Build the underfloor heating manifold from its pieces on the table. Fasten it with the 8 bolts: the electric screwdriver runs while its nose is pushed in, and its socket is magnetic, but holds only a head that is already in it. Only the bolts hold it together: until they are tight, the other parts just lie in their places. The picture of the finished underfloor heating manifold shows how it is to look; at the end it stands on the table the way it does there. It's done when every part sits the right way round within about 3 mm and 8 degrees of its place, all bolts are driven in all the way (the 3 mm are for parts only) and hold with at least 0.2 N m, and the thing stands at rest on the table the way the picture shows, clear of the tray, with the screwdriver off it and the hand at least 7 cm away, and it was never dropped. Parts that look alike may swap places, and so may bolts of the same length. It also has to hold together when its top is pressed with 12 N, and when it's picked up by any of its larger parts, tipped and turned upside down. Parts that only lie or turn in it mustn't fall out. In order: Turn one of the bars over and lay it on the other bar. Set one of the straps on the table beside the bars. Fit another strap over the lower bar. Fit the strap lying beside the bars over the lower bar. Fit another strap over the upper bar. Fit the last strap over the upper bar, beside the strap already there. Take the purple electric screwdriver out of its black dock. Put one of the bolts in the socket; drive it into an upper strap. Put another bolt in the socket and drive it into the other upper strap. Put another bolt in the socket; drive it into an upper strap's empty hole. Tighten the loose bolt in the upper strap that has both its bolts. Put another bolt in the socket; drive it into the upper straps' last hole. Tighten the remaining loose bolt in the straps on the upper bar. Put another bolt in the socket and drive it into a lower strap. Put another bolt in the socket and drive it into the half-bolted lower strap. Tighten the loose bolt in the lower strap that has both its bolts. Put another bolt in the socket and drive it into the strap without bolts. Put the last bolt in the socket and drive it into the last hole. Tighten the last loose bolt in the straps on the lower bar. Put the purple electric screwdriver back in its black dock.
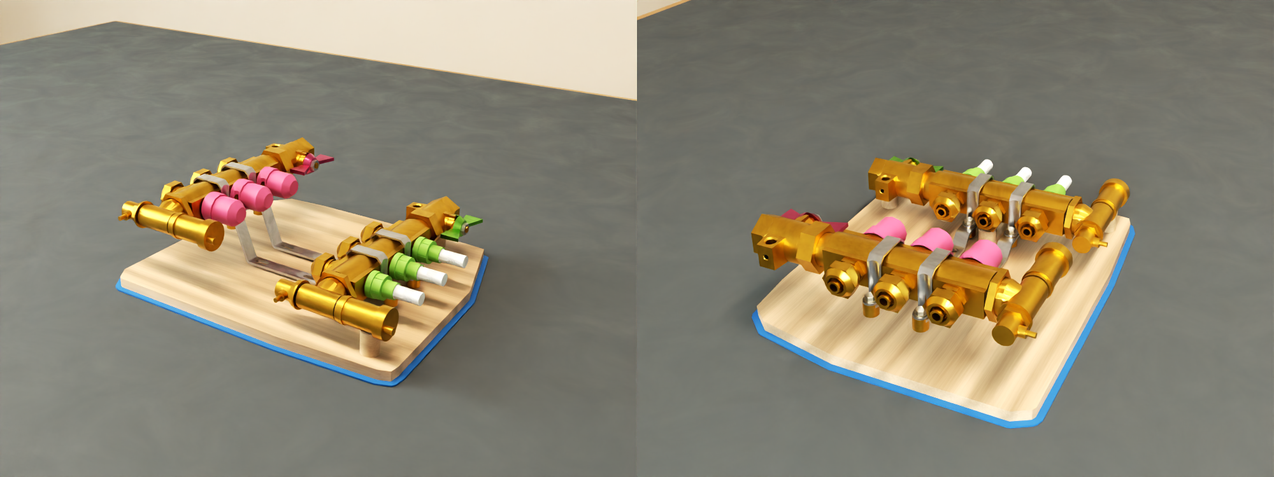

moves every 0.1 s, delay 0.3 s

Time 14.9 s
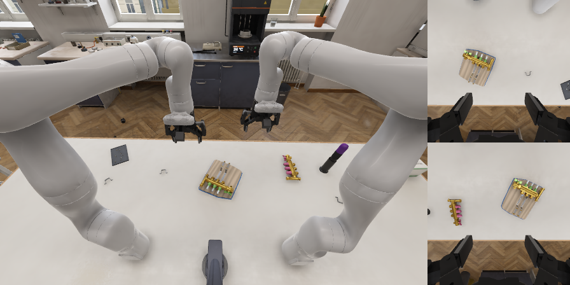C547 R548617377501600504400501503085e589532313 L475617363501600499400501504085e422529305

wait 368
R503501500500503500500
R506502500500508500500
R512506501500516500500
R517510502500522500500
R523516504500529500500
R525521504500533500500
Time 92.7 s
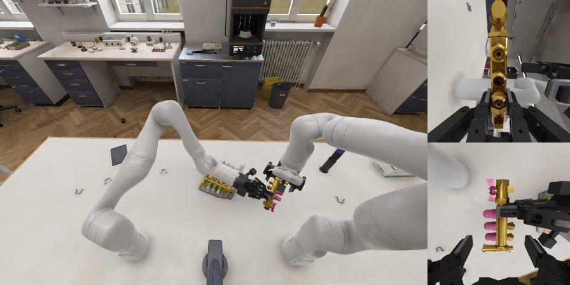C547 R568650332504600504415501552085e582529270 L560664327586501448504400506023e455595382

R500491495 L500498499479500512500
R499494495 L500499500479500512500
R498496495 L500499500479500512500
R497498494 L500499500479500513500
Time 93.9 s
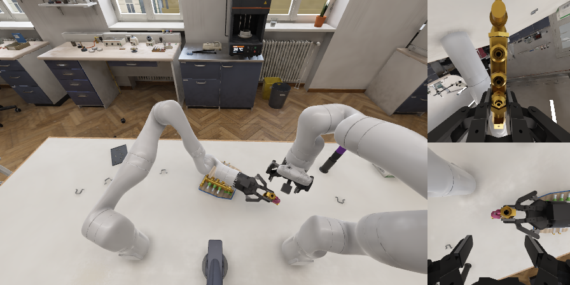C547 R566640325504600503415502553085e579532256 L560663327585501447549464579023e455595381

R496500494 L500498500479500512500
R496500494 L500499500478500512500
R496500494 L500499501478500513500
R496500493 L500499500478500513500
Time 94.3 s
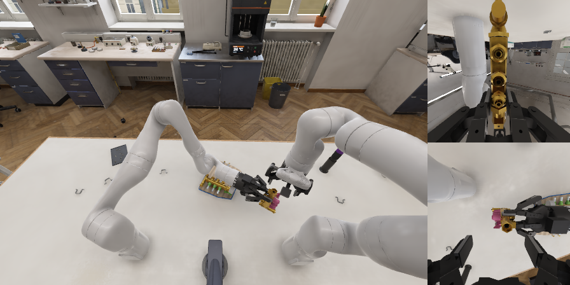C547 R565640322504600503415502552085e579533253 L560663327585501447553502585023e456594381

R496500494 L500499500479500513500
R497500494 L500499500478500513500
R497500494 L501499500478499513500
R496500494 L501499500478499513500
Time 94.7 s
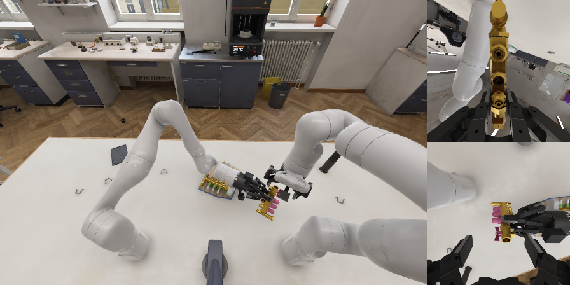C547 R563640319504600503415502552085e579534250 L560663327584501446549539578023e456594381

R496501495 L500499500478500513500
R496503496 L500499500478500513500
R496505496 L500499500478500513500
R496505496 L500499500478500513500
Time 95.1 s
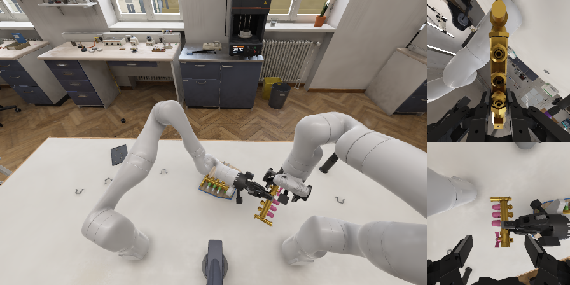C547 R562640317504600503415502552085e579535248 L560663327585500447537571560023e456595381

R496508498500500501500 L500499500478500513500
R496514499 L500499500478500513500
R495518500 L500499500478500513500
R496521501e499495515 L500499500481500511500
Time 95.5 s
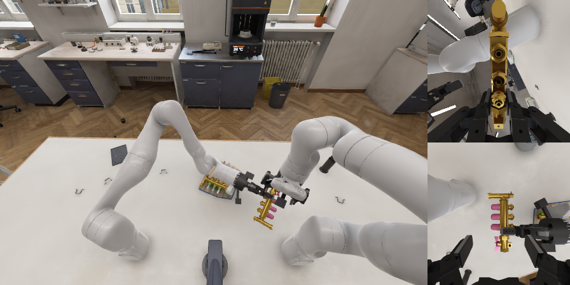C547 R560642315504600503415501552085e579535247 L560664328585500447521592533023e456595381

R497522502 L500499500486500508500
R498518501 L500499500492500504500
R498512501 L500498500497500502500
R499506501
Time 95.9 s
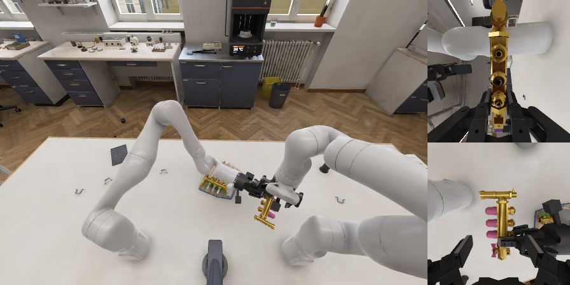C547 R558651316503600503415502552085e580533252 L560664328585499447504600505023e456595381

hold
hold
hold
hold
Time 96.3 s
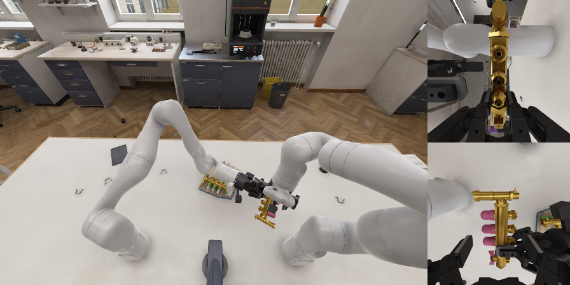C547 R557655316503600503415501552085e581531258 L560664328585500447501600501023e456594381

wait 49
R500501500
R500503500
R500505500
R499508500501500500500
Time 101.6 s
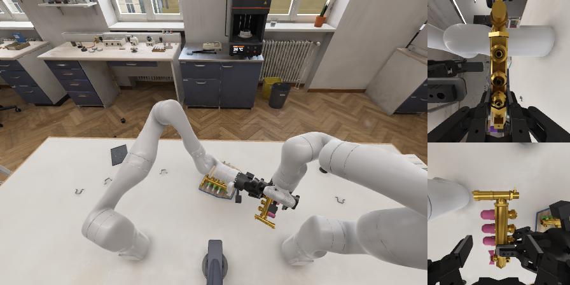C547 R557655316503600503415501552085e580532258 L560664328585500447501600501023e456594381

R499511499
R499513499
R500512500
R500511500
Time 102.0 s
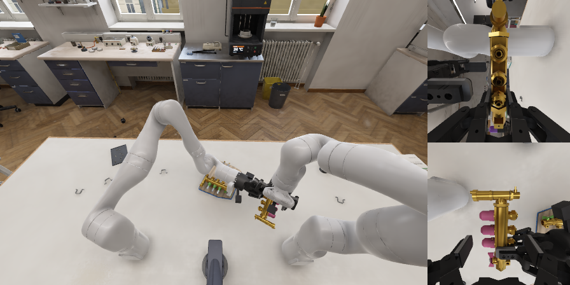C547 R557657316503600504415501552085e581531260 L560664328585500447501600501023e456594381

R501508500
R500505500501499500500
R500502499
hold
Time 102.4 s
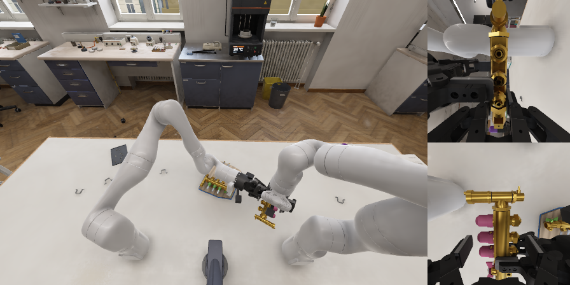C547 R557663316503600504415501552085e582530266 L560664328585500447501600501023e456594381

hold
hold
R500500500500500500460
R500500500500500500460
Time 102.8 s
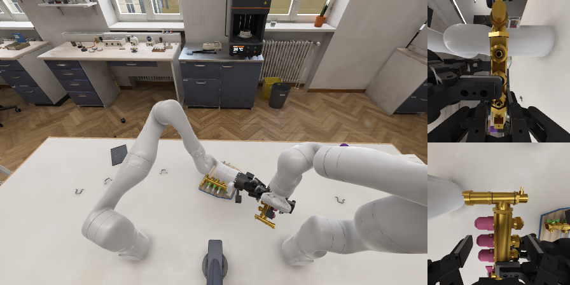C547 R557664316503600504414500552085e582530267 L560664328585500447501600501023e456594381

R500500500500500500460
R500500500500500500460
R500500500500500500490 L500499500
R500500500500500500490
R500500500500500500490
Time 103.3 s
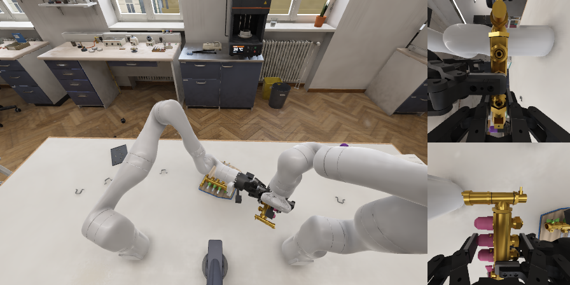C547 R557664316503600505414500552069e582530267 L561664328585500447501600501023e456594381

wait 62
L500499500499500500519
hold
hold
hold
hold
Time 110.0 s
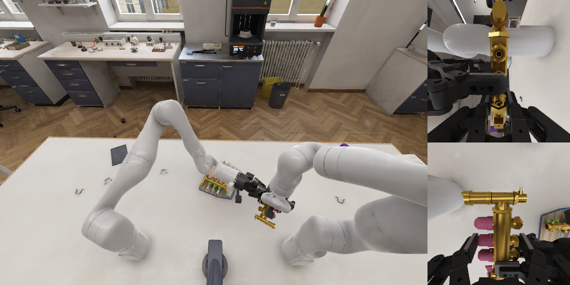C547 R557664316503600504414500552069e582530267 L561664328585500447501600501023e456594381

L497501502
L493501504
L485500509
L477500513
